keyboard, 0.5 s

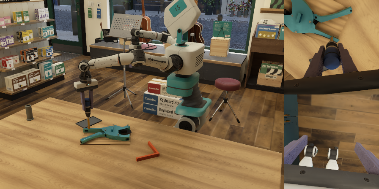R -49 615 2195, 0 100 0, 48 0 88, 128. L -317 691 1495, 1 100 -1, -84 0 -55, 35. Base. Camera 868, 0 37 93, 100 -1 0

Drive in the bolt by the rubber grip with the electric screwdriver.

L> d1 f1 x10
